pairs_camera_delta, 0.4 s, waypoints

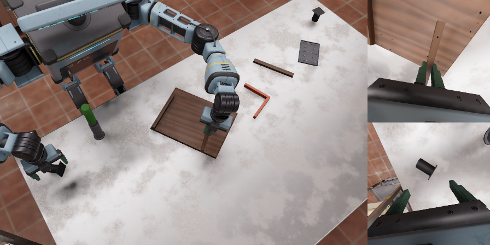R -489 172 1152, -1 47 88, 82 -51 28, 100. L 98 36 1254, -24 50 83, 93 36 5, 12. Base. Camera 1961, 1 -48 -88

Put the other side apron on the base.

R: position x=+1 y=+0 z=+0 | L: position x=+65 y=+7 z=+14 rotation rx=+1.0 ry=+14.7 rz=+1.0 grip=-12
